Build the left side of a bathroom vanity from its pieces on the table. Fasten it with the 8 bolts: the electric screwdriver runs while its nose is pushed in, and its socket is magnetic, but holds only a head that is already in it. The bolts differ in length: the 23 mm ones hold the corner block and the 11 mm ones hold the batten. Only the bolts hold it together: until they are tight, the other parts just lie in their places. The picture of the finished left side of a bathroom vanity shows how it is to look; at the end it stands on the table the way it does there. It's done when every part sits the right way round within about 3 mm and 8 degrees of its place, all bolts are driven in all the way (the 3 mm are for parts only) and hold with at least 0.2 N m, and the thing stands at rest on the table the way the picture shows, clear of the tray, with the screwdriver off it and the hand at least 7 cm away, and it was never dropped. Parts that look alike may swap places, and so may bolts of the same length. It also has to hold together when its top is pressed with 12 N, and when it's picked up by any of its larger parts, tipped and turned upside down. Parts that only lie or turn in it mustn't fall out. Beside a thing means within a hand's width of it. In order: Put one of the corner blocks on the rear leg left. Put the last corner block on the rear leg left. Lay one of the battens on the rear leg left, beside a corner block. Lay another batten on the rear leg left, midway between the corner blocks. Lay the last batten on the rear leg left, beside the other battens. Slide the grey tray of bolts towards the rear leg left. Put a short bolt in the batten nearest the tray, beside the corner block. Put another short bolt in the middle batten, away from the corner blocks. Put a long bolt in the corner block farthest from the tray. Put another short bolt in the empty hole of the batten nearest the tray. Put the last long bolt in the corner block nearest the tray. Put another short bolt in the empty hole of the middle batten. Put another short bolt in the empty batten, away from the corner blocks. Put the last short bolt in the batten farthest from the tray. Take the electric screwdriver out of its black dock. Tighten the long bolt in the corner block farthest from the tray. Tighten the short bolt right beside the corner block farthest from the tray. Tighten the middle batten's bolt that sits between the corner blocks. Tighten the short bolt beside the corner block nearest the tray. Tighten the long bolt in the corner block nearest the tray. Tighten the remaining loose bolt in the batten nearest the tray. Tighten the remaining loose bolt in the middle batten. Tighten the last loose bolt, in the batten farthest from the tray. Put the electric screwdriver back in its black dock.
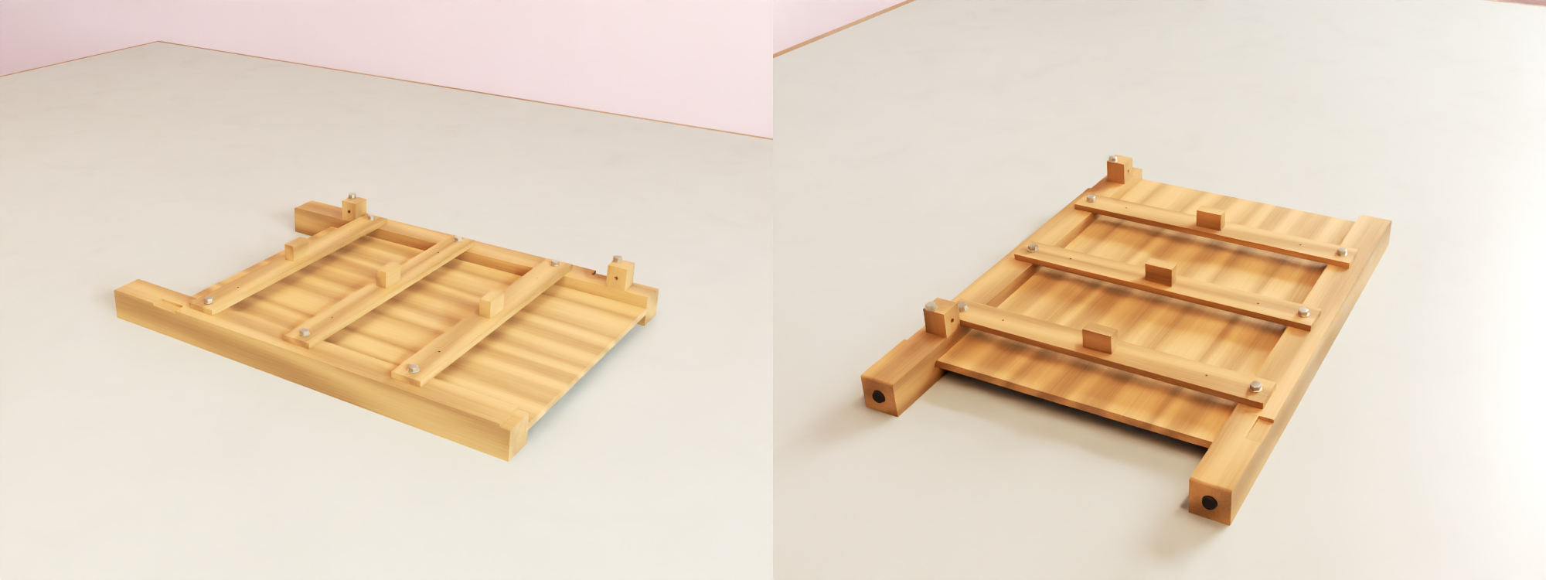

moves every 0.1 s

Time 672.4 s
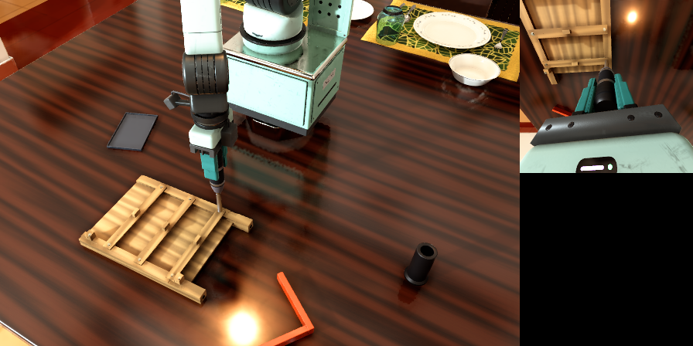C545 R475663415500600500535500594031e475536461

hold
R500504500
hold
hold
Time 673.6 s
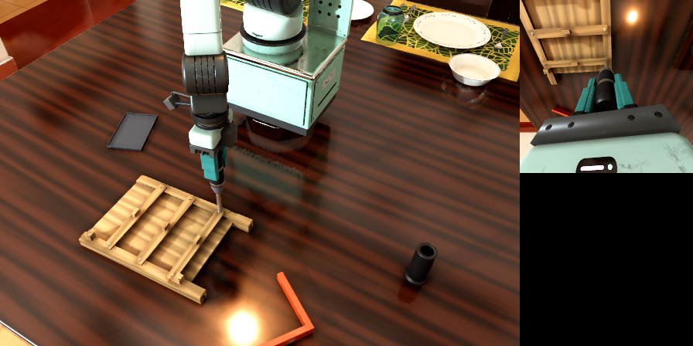C545 R475664415501600499535500594031e475537460

R500503500
hold
hold
hold
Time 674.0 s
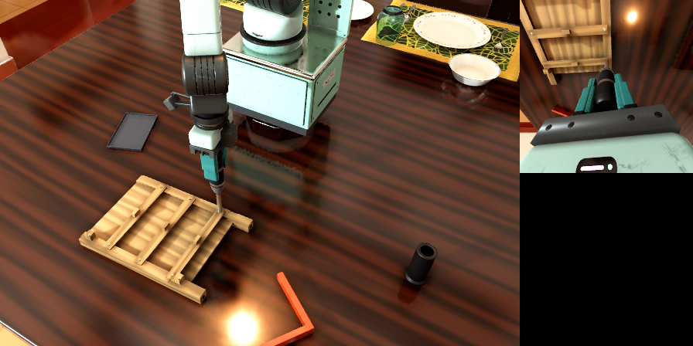C545 R475664415501600500535500594031e475537460

R500504500
hold
hold
hold
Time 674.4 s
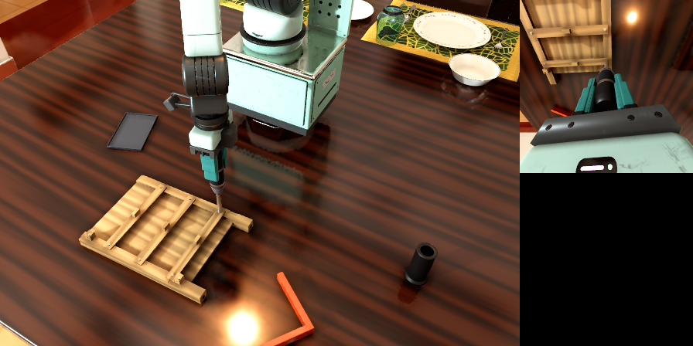C545 R475664415501600500534500594031e475537460

hold
Re494503500
hold
R500503501
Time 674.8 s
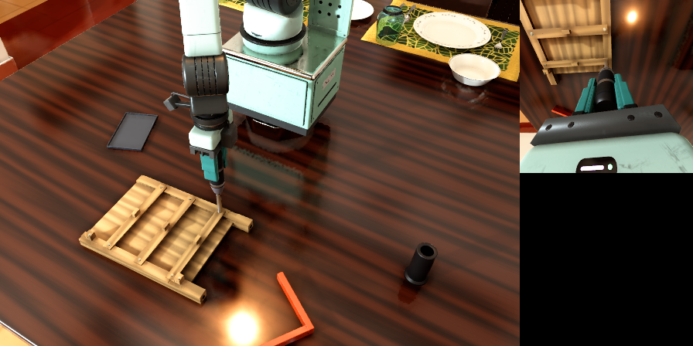C545 R475664415501600500535500594031e474537461

hold
hold
hold
hold
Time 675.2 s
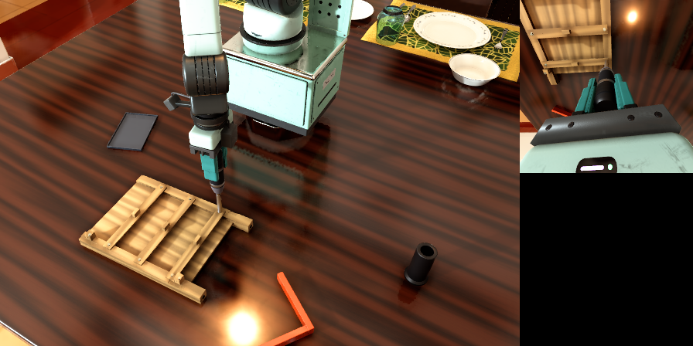C545 R475664415501600499535500594031e474537461

hold
hold
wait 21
R501502500500500501500
R503500499501500502500
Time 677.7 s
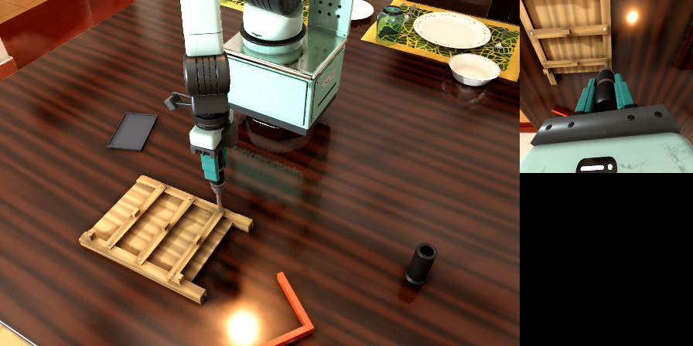C545 R476664415500600500535500594031e474537461

R506499498502500505500
R510501497503500508500
R513502496504500511500
R515502495505500512500
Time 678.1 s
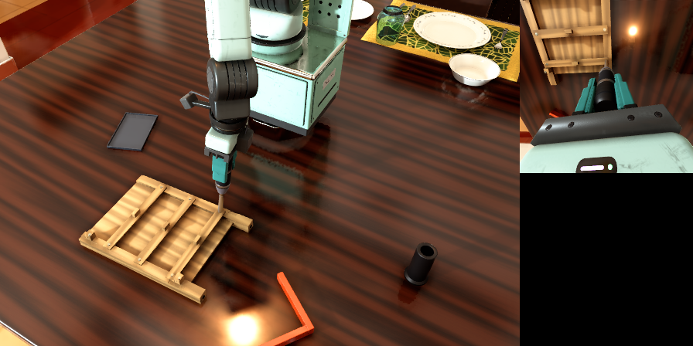C545 R480663414486599504535501594031e484537456

R515503494505500512500
R515504495505500512500
R515505495505500512500
R514505495504500511500
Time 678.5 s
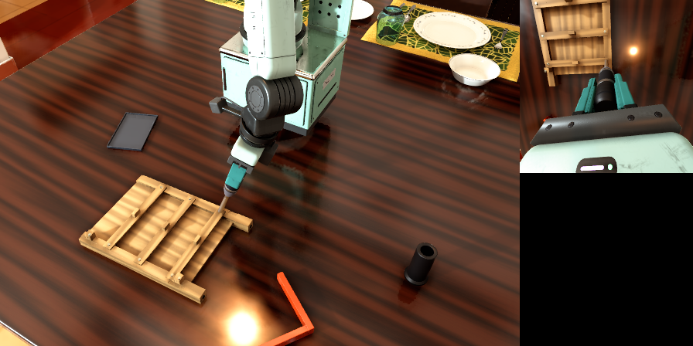C545 R486665412467594512535501594031e499540449

R511504496503500509500
R508502497502500506500
R505499498501500503500
R501497499
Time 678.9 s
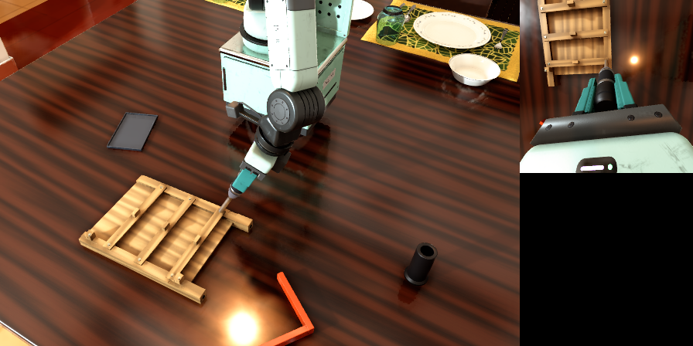C545 R489665411460590514535501594031e506543445

R502491499
R505483499
R515477494
R528474489499500498500
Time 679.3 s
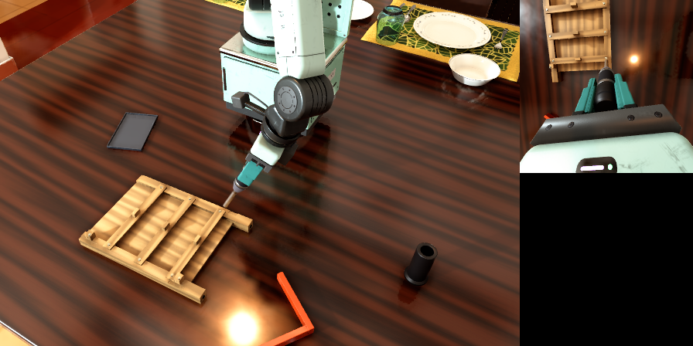C545 R493658409460591514535501594031e506540448

R540476485499500496500
R547480483498500493500
R551484482497500492500
R552485481497500492500
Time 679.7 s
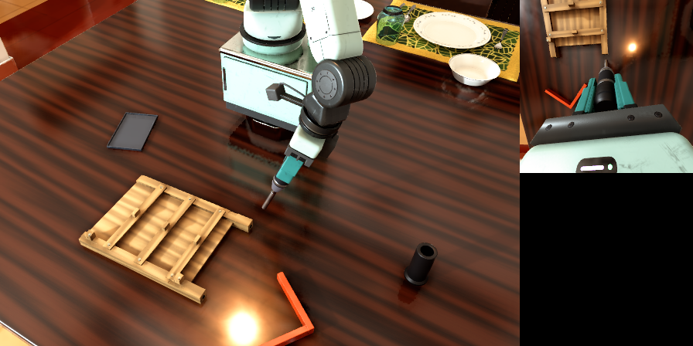C545 R510651403468594511535501594031e509538450

R552487481497500492500
R551487481497500492500
R551488482497500492500
R552488481497500492500
